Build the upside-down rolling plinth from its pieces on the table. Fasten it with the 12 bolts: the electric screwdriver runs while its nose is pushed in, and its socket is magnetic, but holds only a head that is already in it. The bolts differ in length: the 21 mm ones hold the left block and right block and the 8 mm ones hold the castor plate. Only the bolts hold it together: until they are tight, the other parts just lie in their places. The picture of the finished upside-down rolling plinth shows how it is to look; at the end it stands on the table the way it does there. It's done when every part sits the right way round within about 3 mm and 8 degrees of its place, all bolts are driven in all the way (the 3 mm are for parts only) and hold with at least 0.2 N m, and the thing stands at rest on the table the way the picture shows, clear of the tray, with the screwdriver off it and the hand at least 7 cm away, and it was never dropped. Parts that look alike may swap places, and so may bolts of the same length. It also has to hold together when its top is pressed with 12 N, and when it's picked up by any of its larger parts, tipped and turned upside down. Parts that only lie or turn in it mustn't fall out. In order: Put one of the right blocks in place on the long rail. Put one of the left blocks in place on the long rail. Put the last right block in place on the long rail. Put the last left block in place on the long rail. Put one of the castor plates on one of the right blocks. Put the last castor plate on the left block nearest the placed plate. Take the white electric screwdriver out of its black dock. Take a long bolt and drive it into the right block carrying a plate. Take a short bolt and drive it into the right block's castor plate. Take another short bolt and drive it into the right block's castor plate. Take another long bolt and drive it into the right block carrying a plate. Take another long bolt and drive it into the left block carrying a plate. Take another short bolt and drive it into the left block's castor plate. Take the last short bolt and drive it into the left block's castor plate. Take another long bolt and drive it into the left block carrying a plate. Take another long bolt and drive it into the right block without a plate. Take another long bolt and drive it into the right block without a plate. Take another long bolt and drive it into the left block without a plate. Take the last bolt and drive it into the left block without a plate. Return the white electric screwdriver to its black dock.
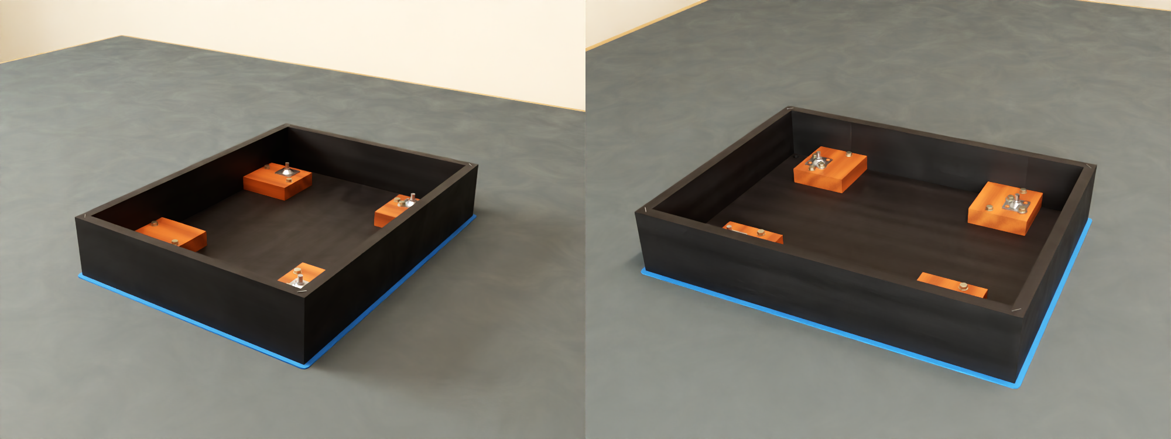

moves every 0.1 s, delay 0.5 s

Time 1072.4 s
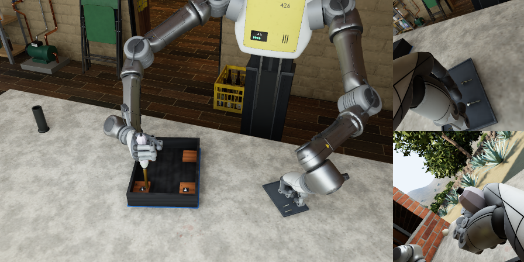C536 R476660450598496481481497402000t523566614i522545569m506544569r489540564e444631563 L581707438504600502545500411000t518460622i519438624m507453580r489457571e634641484

hold
Re506510498
R501502501 Lt500501500i500499500
R501503501m499503497 L505503503t500502500
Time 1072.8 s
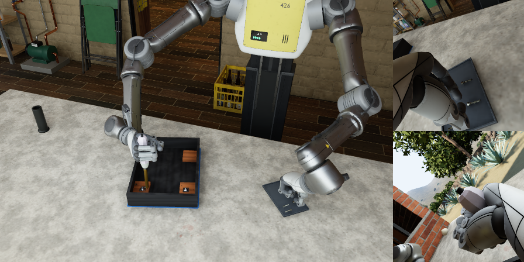C536 R477661450598497481481496402000t523566614i522545569m506544569r490540564e444631563 L581707438504600502545500411000t518460622i519438624m507453580r489457571e634641484

Rr499507493 L510509506500501500500t500501500
R501503501 L510513506t500502500i500499500
R501503501 L506513504t500501500
R501504501 L503508502
